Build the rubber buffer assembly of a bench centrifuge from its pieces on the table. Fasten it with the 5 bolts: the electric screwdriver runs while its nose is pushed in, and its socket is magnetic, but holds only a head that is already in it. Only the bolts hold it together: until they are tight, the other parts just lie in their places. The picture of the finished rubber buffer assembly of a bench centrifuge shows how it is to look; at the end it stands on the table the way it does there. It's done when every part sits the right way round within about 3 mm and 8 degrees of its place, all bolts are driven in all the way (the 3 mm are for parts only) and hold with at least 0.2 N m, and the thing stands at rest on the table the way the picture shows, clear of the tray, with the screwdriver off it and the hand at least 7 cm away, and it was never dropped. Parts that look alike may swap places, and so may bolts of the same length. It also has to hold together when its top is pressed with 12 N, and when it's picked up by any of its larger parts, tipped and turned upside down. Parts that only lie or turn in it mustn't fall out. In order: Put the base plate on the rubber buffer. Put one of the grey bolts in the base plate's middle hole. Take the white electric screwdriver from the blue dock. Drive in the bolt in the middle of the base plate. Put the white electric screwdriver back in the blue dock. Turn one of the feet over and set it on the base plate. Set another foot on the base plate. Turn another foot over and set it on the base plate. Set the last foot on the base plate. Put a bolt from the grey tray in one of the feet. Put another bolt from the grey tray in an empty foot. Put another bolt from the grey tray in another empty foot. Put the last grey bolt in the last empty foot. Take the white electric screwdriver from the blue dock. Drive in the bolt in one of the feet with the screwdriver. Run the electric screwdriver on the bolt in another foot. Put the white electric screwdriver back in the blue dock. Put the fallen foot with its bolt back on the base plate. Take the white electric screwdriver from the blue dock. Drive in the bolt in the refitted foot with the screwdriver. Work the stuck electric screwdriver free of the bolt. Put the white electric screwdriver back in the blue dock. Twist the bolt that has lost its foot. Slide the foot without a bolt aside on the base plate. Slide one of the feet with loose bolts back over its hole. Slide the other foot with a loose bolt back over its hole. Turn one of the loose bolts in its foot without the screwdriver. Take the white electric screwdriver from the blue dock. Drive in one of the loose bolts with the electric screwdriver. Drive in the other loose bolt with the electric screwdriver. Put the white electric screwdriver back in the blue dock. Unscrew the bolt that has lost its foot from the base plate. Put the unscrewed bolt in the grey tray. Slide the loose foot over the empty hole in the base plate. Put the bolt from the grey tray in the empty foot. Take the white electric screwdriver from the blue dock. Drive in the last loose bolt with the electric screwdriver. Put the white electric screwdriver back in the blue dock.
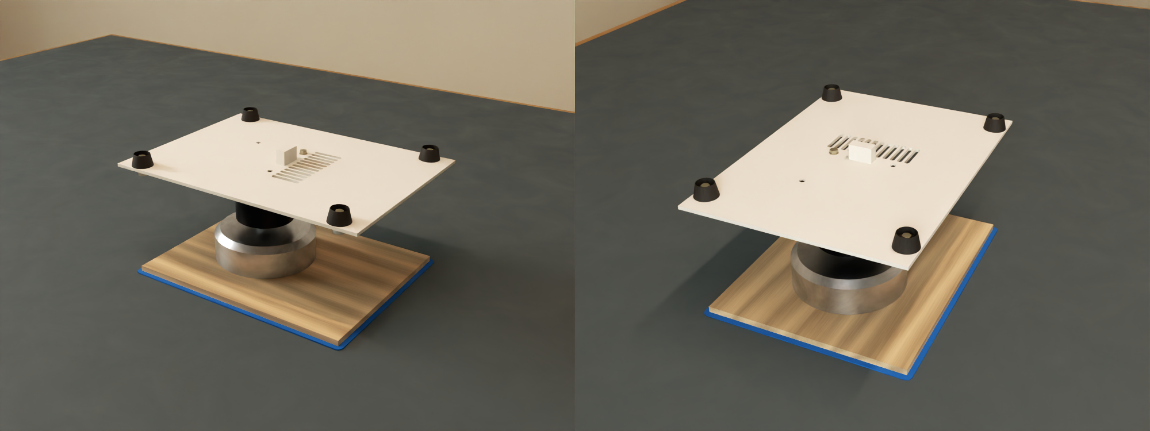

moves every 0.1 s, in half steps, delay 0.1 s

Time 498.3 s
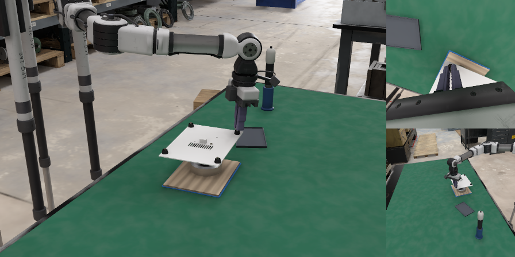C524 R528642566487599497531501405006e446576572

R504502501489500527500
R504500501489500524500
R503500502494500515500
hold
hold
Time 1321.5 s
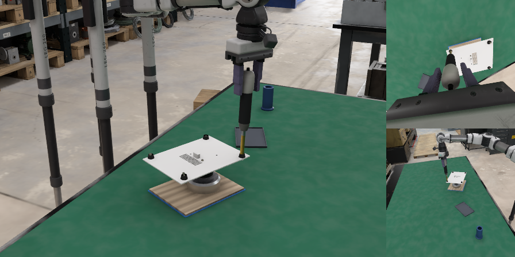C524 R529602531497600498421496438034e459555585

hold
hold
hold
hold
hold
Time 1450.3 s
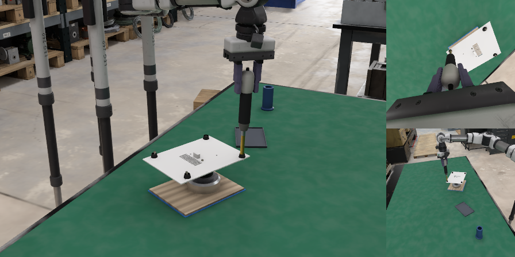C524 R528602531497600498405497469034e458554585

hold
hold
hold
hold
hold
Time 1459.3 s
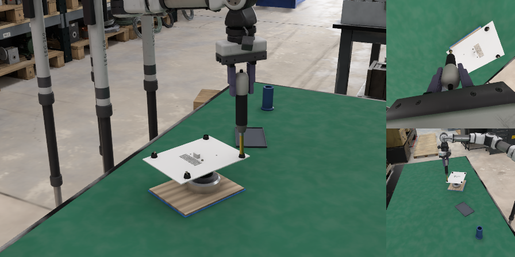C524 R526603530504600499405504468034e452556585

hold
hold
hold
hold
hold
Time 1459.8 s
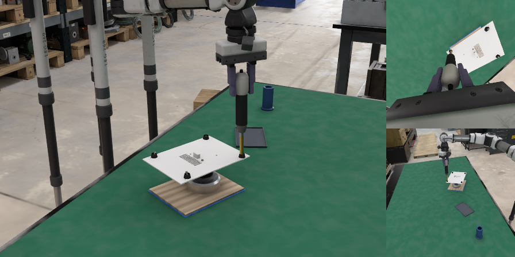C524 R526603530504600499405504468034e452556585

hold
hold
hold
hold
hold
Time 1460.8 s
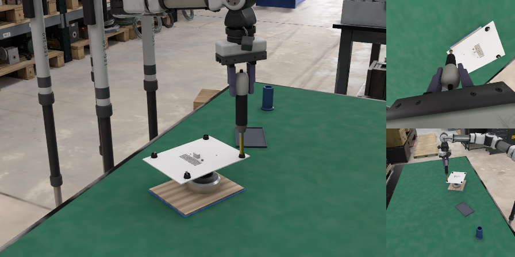C524 R526603530505600499405504468034e452556585

hold
hold
hold
hold
R480540493502502497500
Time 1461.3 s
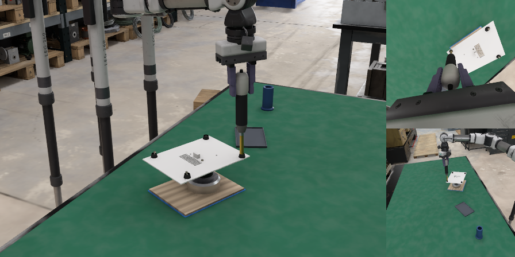C524 R526603530505600499405504468034e452556585

hold
hold
hold
hold
hold
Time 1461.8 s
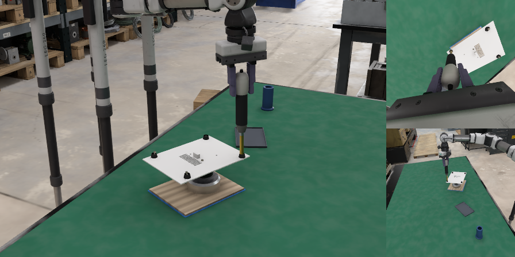C524 R526603530505600499405504468034e452556585

hold
hold
hold
hold
hold
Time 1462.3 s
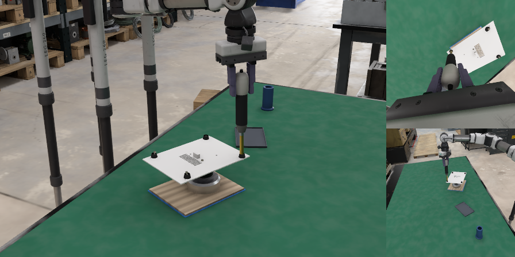C524 R526603530505600499405504468034e452556585

hold
hold
hold
hold
hold
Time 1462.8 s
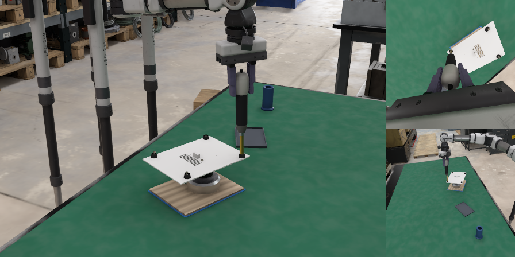C524 R526603530505600499405504468034e452556585

hold
hold
hold
hold
hold
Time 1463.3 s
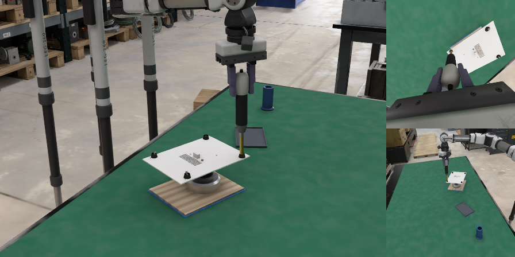C524 R526603530505600499405504468034e452556585

hold
hold
hold
hold
hold
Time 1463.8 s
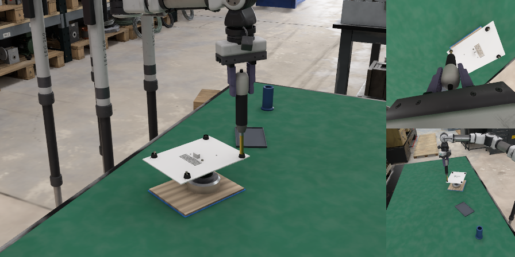C524 R526603530505600499405504468034e452556585

hold
hold
hold
R479542492
R477542490504502495500
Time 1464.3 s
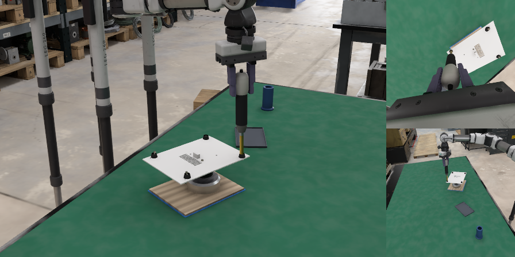C524 R526603530505600499405504468034e452556585

hold
R476542489505502494500
R476544489
hold
R476546489503502492500
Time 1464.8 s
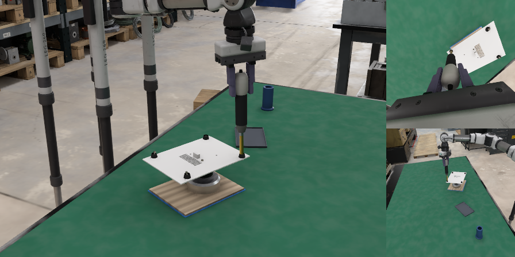C524 R525603530506600499405505468034e452556585

R473548489
R471548488
R470548487504504491500
hold
hold
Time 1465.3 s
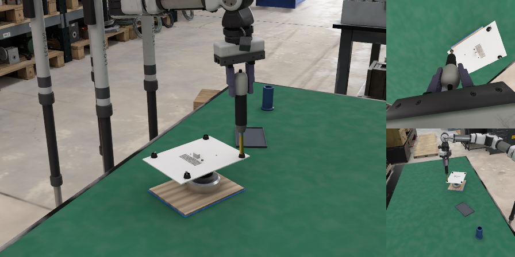C524 R525603530509600500406508468035e450557585

hold
hold
hold
hold
hold
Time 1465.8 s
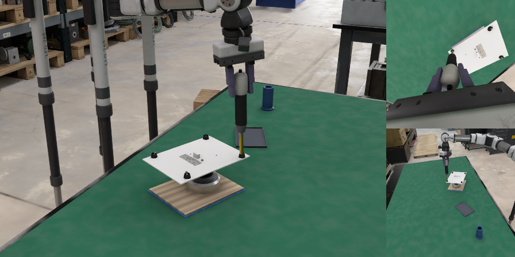C524 R525603530509600500406509468035e450557585

hold
hold
hold
hold
hold
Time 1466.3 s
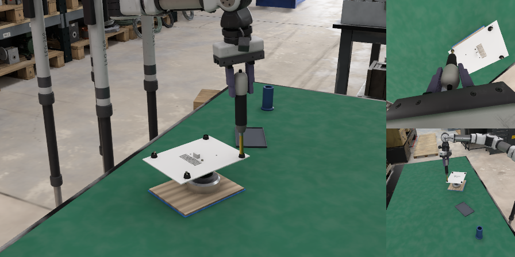C524 R526603530509600500406509468035e450557585

hold
hold
hold
hold
hold
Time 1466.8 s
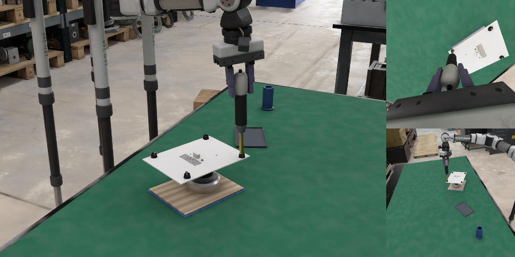C524 R525603530510600500406509468036e450557585

hold
hold
hold
hold
hold
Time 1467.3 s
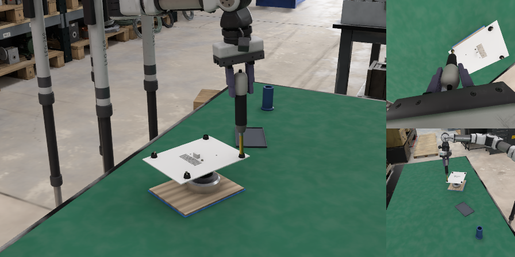C524 R525603530510600500406509468036e450557585

hold
hold
hold
hold
hold
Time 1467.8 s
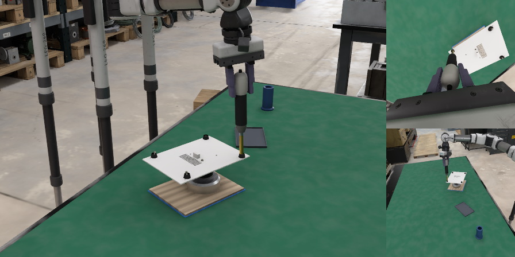C524 R525603530510600500406509468036e450557585

hold
hold
hold
hold
hold
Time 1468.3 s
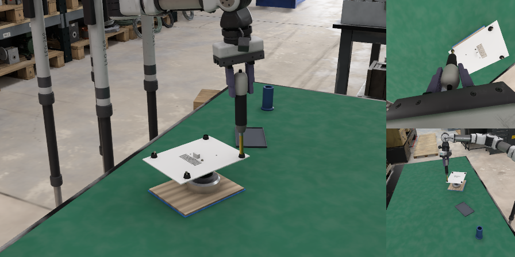C524 R525603530510600500406509468036e450557585

hold
hold
hold
hold
hold
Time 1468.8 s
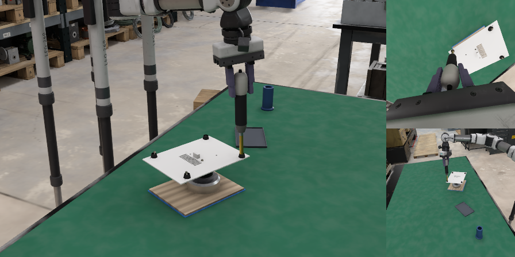C524 R525603530510600500406509468036e450557585

hold
hold
hold
hold
hold
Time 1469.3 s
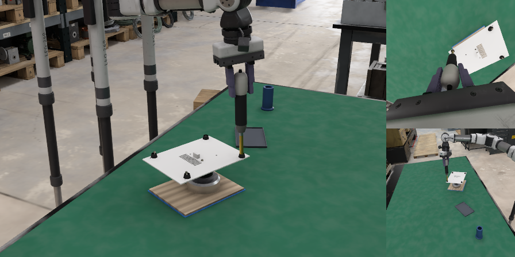C524 R526603530510600500406509468036e450557585

hold
hold
hold
hold
hold
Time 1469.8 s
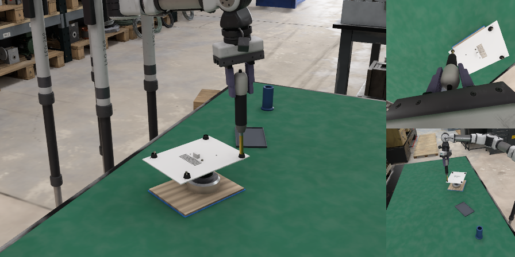C524 R525603530510599500406509468036e450557585

hold
hold
hold
hold
hold
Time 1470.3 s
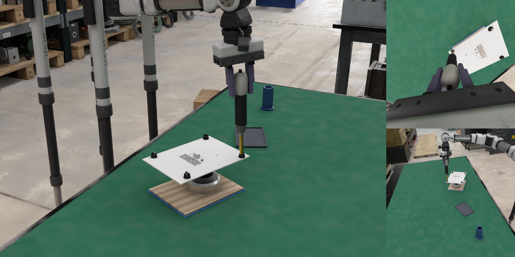C524 R525603530510600500406509468036e449557585

hold
hold
R468546489
hold
hold
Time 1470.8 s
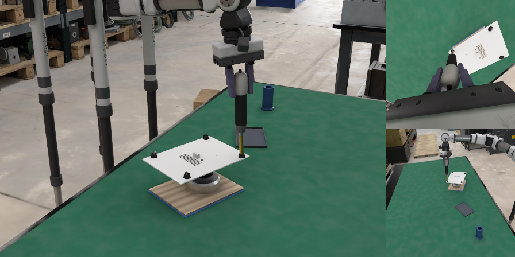C524 R525603530510600500406509468036e449557585

hold
hold
hold
hold
hold
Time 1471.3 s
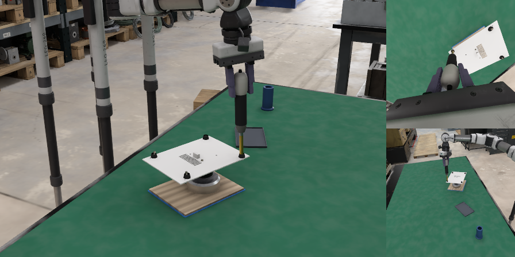C524 R525603530510600500406509468036e449557585

hold
hold
hold
hold
hold
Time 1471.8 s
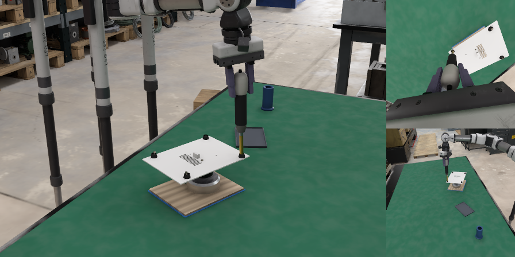C524 R525603530510600500406509468036e449557585

hold
hold
hold
hold
hold
